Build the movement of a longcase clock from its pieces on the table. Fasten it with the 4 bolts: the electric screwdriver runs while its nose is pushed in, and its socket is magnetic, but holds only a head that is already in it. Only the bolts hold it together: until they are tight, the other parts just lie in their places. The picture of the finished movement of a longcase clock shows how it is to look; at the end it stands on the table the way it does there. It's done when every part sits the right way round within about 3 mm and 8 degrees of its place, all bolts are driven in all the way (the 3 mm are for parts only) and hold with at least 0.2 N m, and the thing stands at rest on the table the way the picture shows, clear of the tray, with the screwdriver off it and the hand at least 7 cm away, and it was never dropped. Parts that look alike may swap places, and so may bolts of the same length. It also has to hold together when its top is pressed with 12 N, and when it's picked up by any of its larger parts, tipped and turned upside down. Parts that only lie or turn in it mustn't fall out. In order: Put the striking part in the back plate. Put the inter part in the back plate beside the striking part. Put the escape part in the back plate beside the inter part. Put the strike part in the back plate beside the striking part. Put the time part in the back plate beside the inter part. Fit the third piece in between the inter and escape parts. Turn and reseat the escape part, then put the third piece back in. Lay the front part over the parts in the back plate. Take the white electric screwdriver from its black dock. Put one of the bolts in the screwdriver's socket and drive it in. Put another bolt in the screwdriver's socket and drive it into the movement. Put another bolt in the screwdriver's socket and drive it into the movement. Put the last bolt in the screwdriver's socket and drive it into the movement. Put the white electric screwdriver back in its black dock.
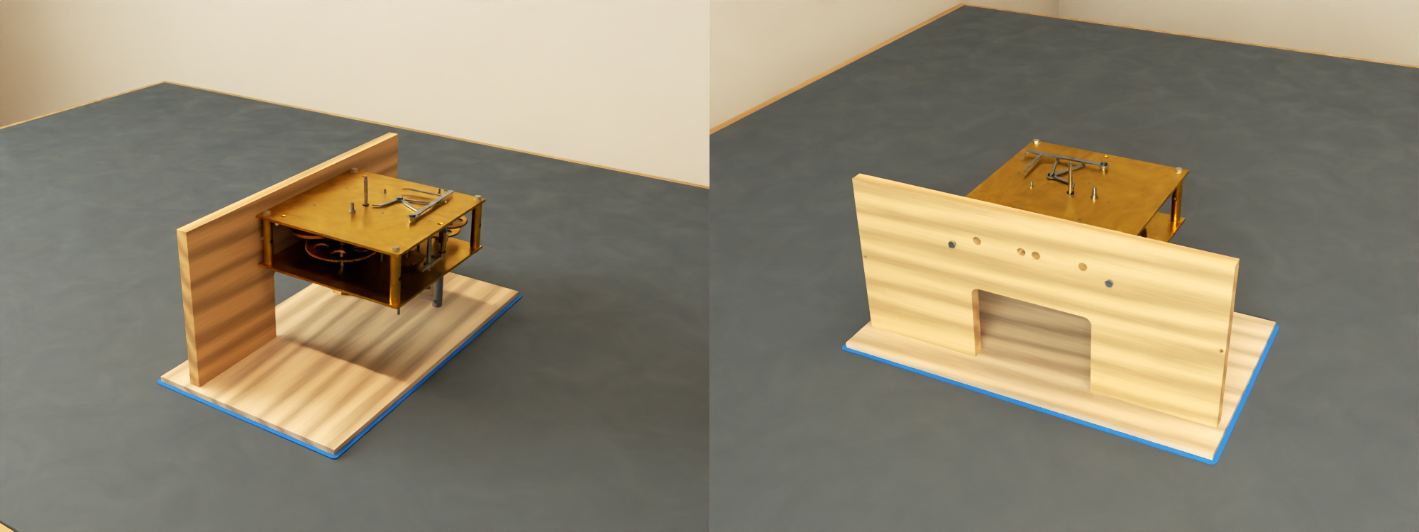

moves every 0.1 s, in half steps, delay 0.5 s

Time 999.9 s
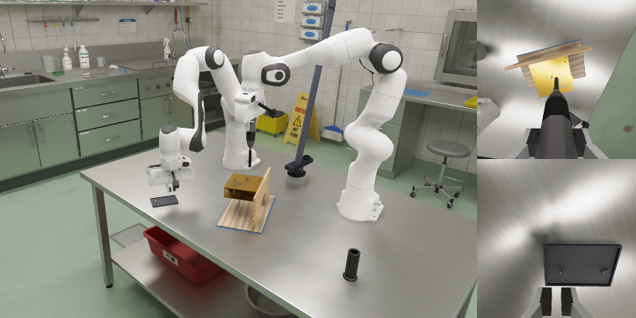C523 R432702634500600501407501464010e460568708 L514618611500600501453501412033e633548622

hold
hold
hold
hold
hold
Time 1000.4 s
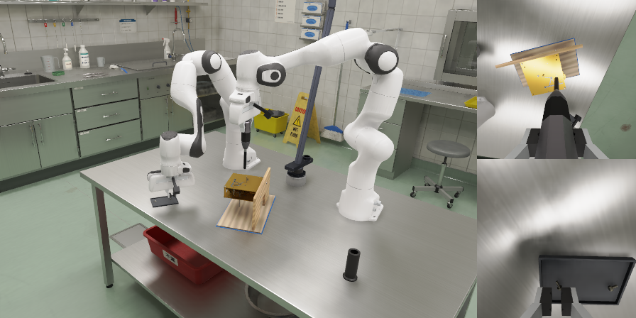C523 R432707634500600500407500464010e458571706 L511618606499600501453500412033e629548621

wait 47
R500504500500498500500
R500508500500496500500
R499512498500494500500
R499512498500494500500
R499512498500496500500
hold
hold
hold
hold
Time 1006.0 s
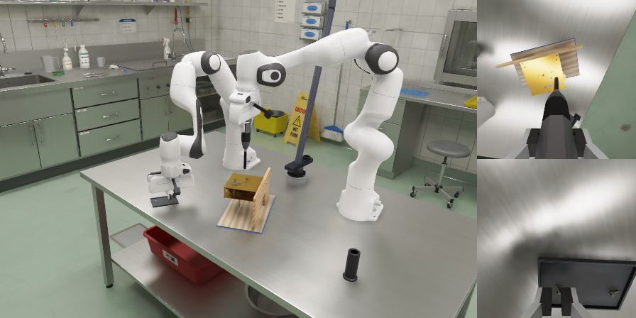C523 R432709633500600500408500460010e457572705 L511618606499600501453500412033e629548621

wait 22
R500500500497500502500
R500502500492500502500
R499508503
R498512504496500500500
R500510500498500501500
hold
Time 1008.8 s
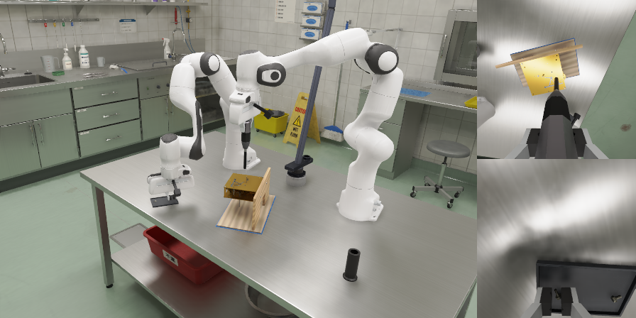C523 R432710633500600500409500459010e456573704 L511618606499600501453500412033e629548621

R502500499
hold
hold
hold
R500502500
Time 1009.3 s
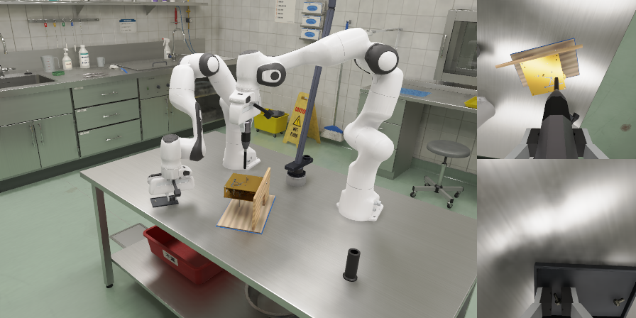C523 R432712634499600496409497460010e456574704 L511618606499600501453500412033e629548621

hold
R500502500
R500502500
hold
R500502500
R500504500
hold
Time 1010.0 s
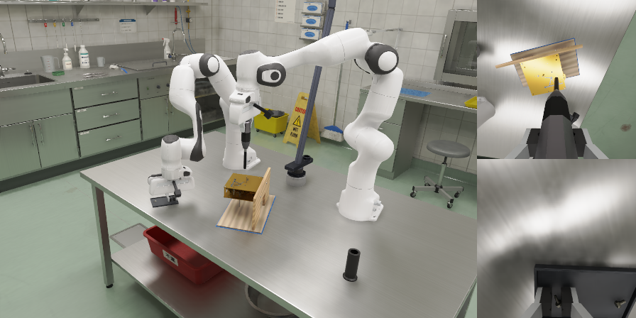C523 R432712634498600496409497459010e456574704 L511618606499600501453500412033e629548621

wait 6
R500502500500500500497
hold
R498500501
hold
hold
hold
R501500502
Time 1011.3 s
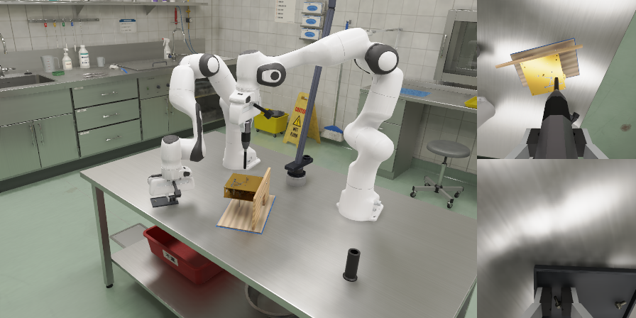C523 R432712634499600496409497459009e456574703 L511618606499600501453500412033e629548621

R499500503
hold
R498502504
R499502503500500500495
hold
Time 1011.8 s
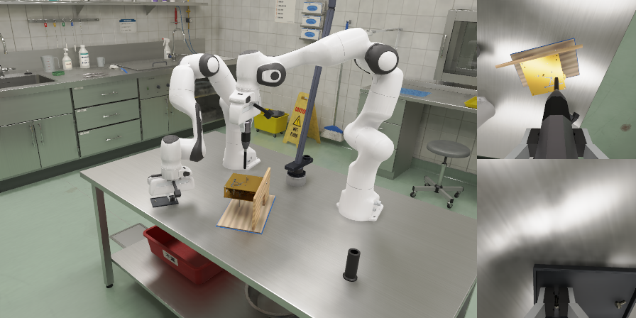C523 R432712634498600496409497459004e455574703 L511618606499600501453500412033e629548621

hold
R498500501
hold
hold
hold
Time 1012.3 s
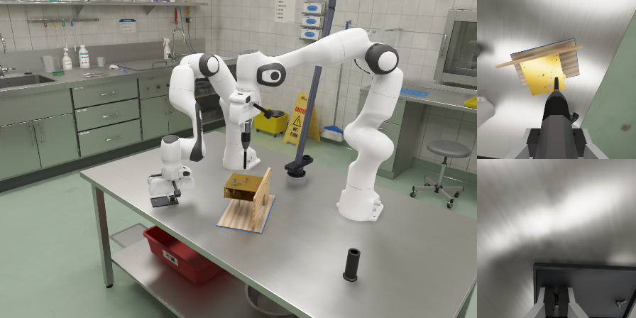C523 R432712634498600496409497459004e455574704 L511618606499600501453500412033e629548621

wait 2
Re511498491
hold
R500492500
R500482500
R499474498
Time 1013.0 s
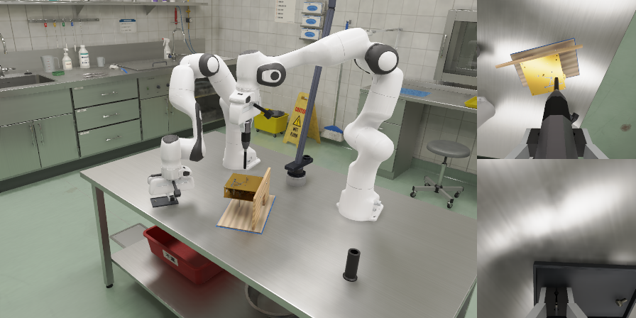C523 R432712634498600496409497459002e455574704 L511618606499600501453500412033e629548621

R499474498
R500482500
hold
hold
hold
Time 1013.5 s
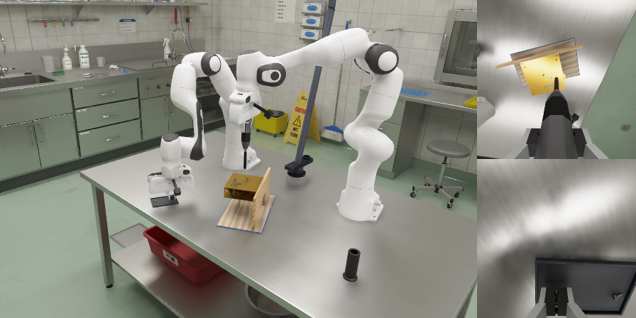C523 R432710634498600496409497459002e457573704 L511618606499600501453500412033e629548621

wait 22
R500498500499502498500 L498498504
R501494502500506496500 L484494516
R503490501500514488500 L467490530
R507486501501522481500 L447486548
R510480501501530474500 L434486562
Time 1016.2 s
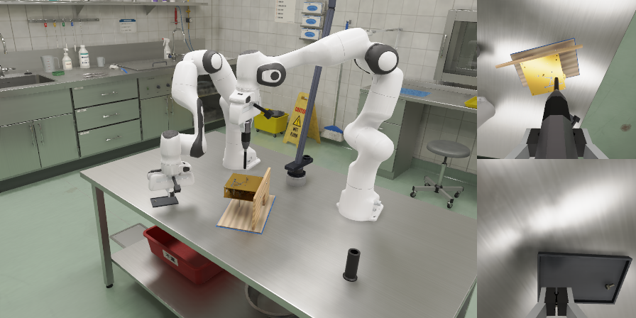C523 R432707634498600496409497459002e459570705 L511618606499600501453500412033e629548621

R513472502501538469500 L427492571
R514468501503544464500 L427498569
R516466500506546462500 L427504569
R517466502507546459500 L432508566
R519466501510544460500 L444508555
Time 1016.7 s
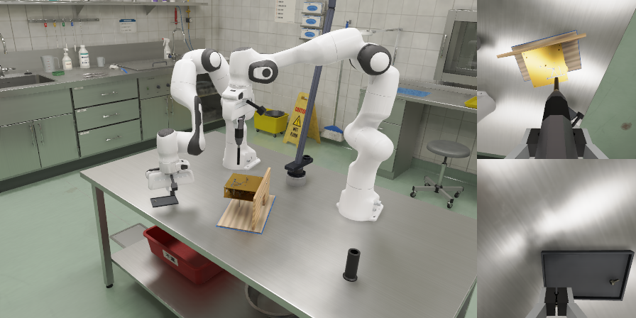C523 R433704634508600496404507471002e457570708 L502616614500600501453500412033e624549620

R520468503511542459500 L461504536
R523468503516542459500 L479500516
R524468505519540457500
R523468503521538456500
R525470504524536457500
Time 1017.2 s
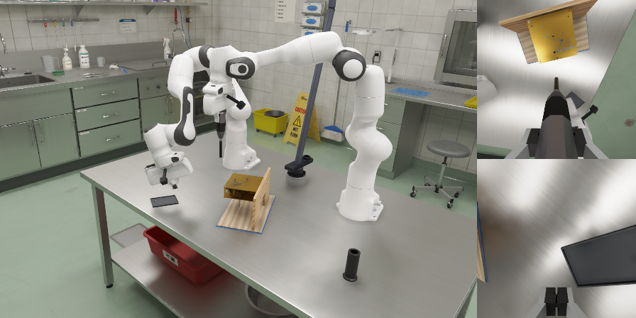C523 R437696635538592491408538512002e455568716 L484617632500600500453500412033e605554619

R528470505527534455500
R530470504530530455500 L500498500
R528474505530528455500
R526476506532526454500
R527476508533524454500
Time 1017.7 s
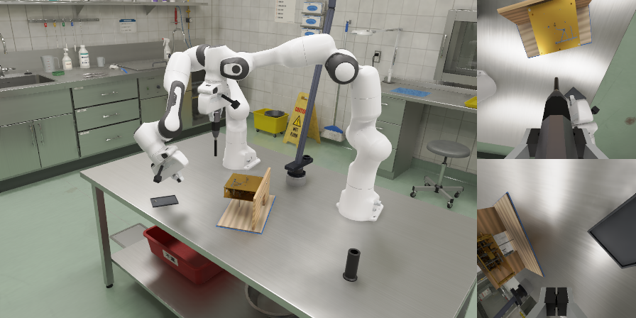C523 R443687635565575485440562550002e452568720 L480617635499600501453500412033e599556619

R529476507536520454500
R528476505538516453500e474524503
R528476505538514453500
R527478508539510455500
R531478506539508455500
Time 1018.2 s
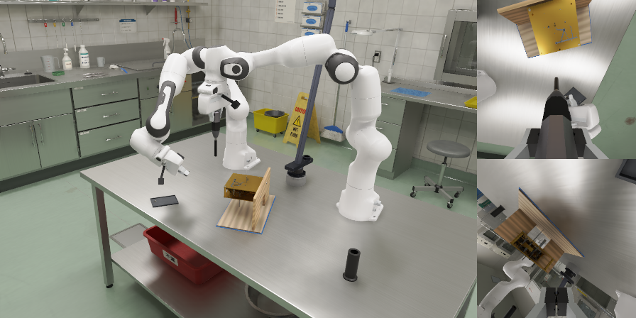C523 R451680636585549482483559579002e449571722 L480617635499600501453500412033e599556619

R535476505537506456500
R540476502533504461500
R549476497526504469500
R556478494519502478500
R560478492511502487500
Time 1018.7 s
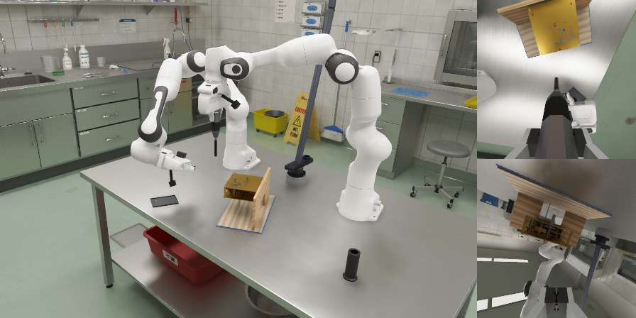C523 R458673638596518481513528595002e444576722 L480617635499600501453500412033e599556619

R558480488e515482498
R550482488
R541488491
R522494494
R506498499
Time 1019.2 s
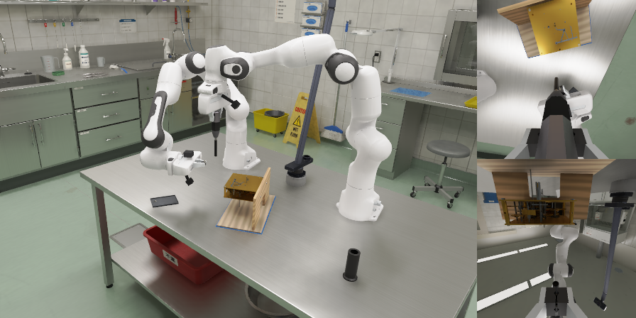C523 R470667637598495479521499598002e443578721 L480617635499600501453500412033e599556619

R500500500
hold
hold
hold
hold
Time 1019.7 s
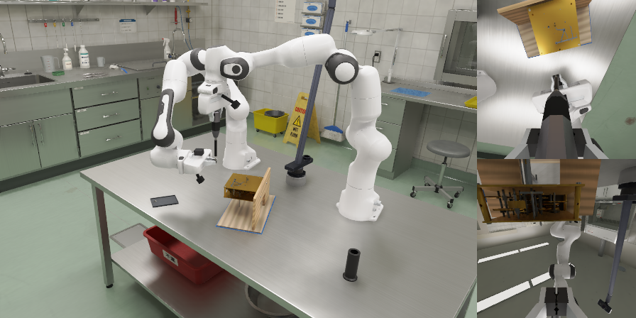C523 R480664635598494479521498598002e447574720 L480617635499600501453500412033e599556619

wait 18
R500498500
R497492499496500500500
R497486499493502499500
R497486499
R498490501
R500492500
R503494501
R504496500
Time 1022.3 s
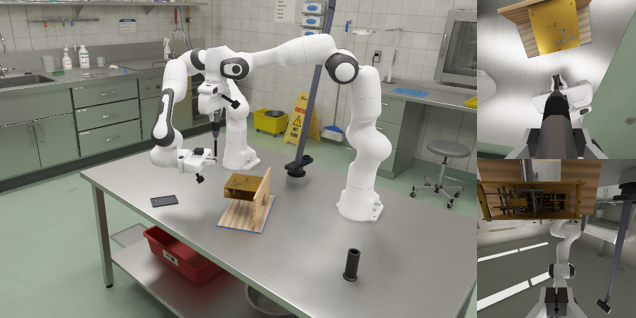C523 R480663635597494478522500598002e447574720 L480617635499600501453500412033e599556619

R504496500
R504496500501500502500
R503498498500500504500
R499498498501500511500
R498498501504498516500
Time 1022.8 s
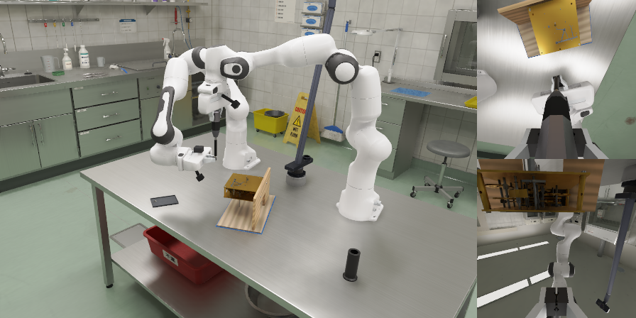C523 R480661635597494478522501597002e448572721 L480617635499600501453501412033e599556619

R498498501506500519500
R498498501505500520500
R497498499505500520500
R496498500504500519500
R497498502504500519500
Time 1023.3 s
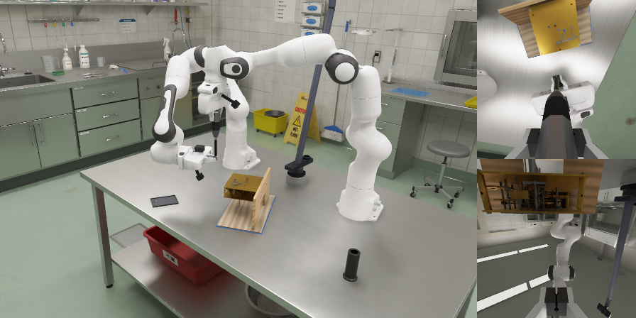C523 R481660634597499478522501597002e450570721 L480617635500600501453501412033e599556619

R497496502503500517500
R497494499501500511500
R499494498502500503500
R500492500
R500490500
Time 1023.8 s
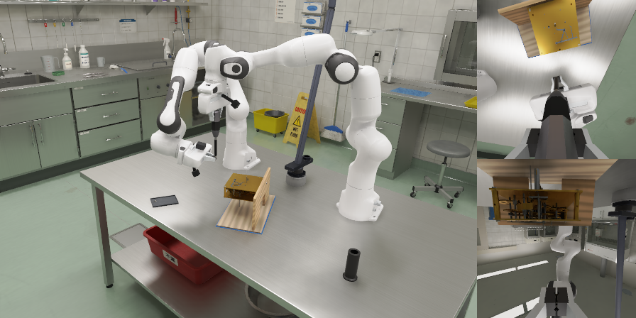C523 R480660635596517478522501598002e460563721 L480617635499600501453500412033e599556619

R500490500499500494500
R500492500497498486500
R501494502495500482500
R500494500495500480500
R502494499495500480500
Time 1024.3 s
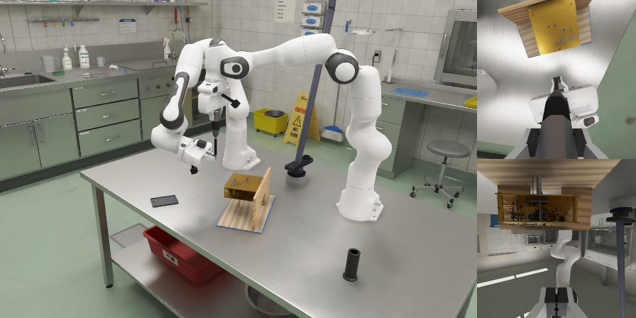C523 R480659635595524478522501598002e465560721 L480616635499600501453500412033e599556619

R502496499495500480500
R503496501495500482500
R501496502496500484500 L500508500500500500500
hold
R500500500
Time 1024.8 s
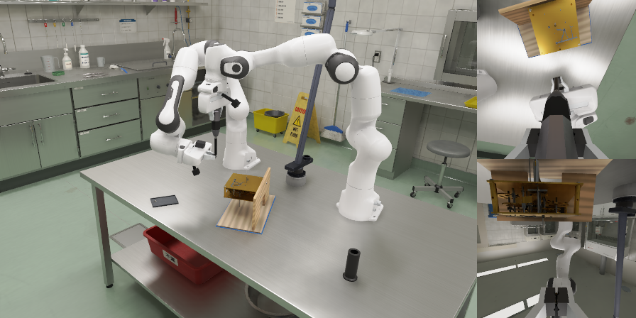C523 R480658635597511478522501598003e460563721 L480616635499600501453500412033e599556619

R500506500
R499510498
hold
R500502500
hold
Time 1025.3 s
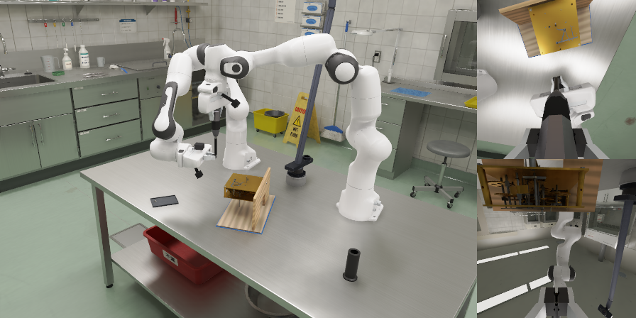C523 R480658635597499477523501597002e453568721 L480616635499600501454501411033e599556619

hold
R500500500500500500514
R500500500500500500509
hold
hold
hold
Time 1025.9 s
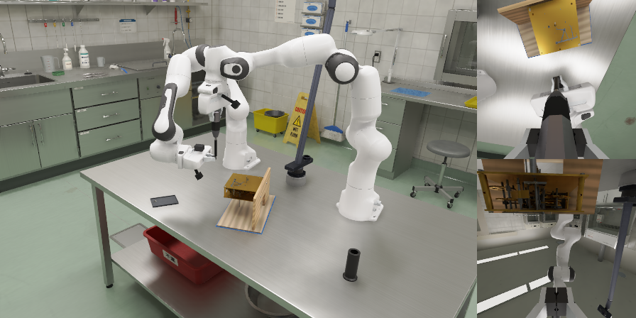C523 R480660635597499478522501597001e452569721 L480617635499600501453500412033e599556619

R500500500
hold
hold
R498500501
R492504502
R484506504
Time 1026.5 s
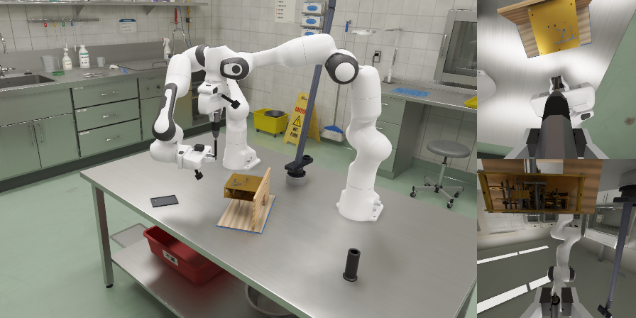C523 R480660635597499478522501597010e452569721 L480617635499600500453500412033e599556619

R472510507502500503500
R463512507502500508500
R462512506501500511500
R466510505501498511500
R479506503502500508500
R491502500502500503500
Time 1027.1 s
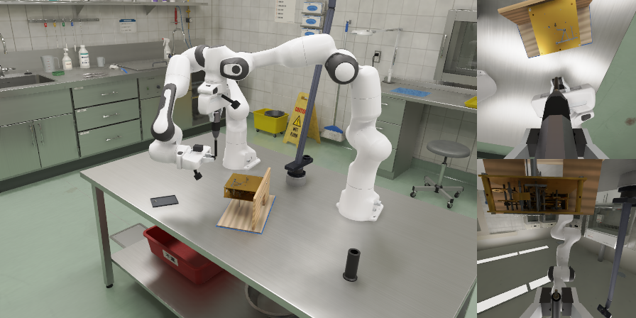C523 R479661635597499478522501597010e451570721 L480617635500600501453501412033e599556619

hold
hold
hold
hold
hold
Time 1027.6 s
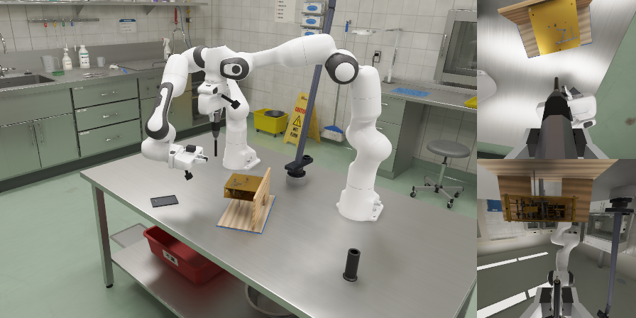C523 R470663637597507478522501598010e450570722 L480617635500600501453500412033e599556619

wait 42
R496498500499500503500 L504500502499500498500
R482492501498500508500 L516508507498500492500
R463484503496498518500 L529520516497500483500
R440476508495498528500 L542538525494500473500
R422472517494496538500 L545550527492500470500
R411474530492494543500 L532556521493500476500
R409476542491492544500 L517552509497500486500
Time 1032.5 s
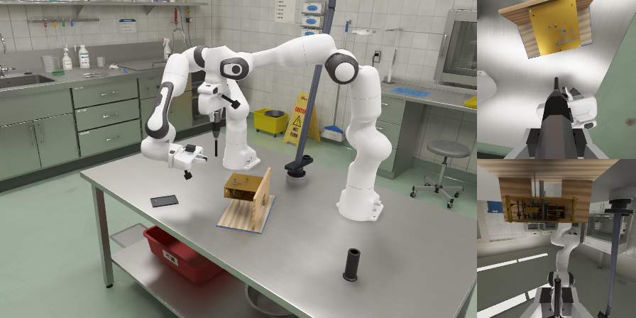C523 R469663636597509478522501598010e451570722 L480617636501600500453501411033e599556619

R412478556492492546500 L506546503
R419480564493490545500 L501532502
R425484570495490544500 L500516500
R426490576496488546500
R429492582496486546500
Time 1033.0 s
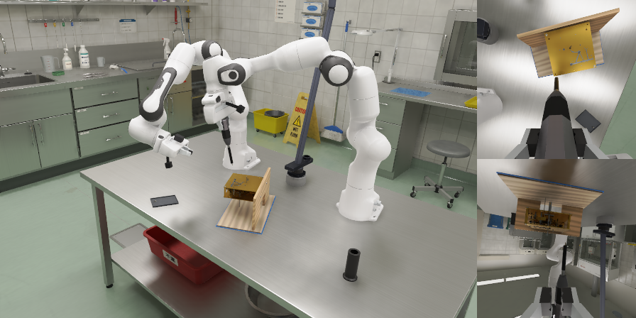C523 R451657641591536480516513598010e459562724 L490629641521598495454506411033e595558620

R432492587498484545500
R437492591500484544500
R441494591501484546500
R447500597502484545500
R452504598502482545500e570490497
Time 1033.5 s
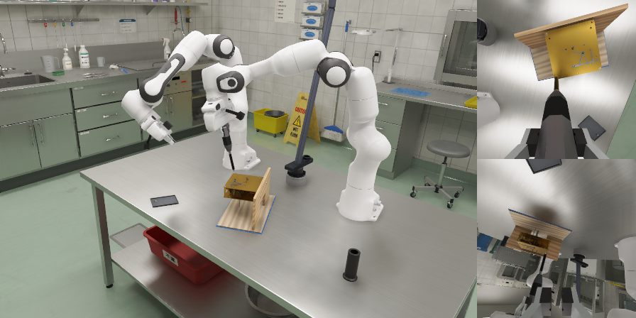C523 R430652659571569484499523597010e474554729 L490635641522597495454506411033e593559620

R459506602504482544500
R468506601506482543500
R480506599508482542500
R492508587507484537500
R499510567507488528500
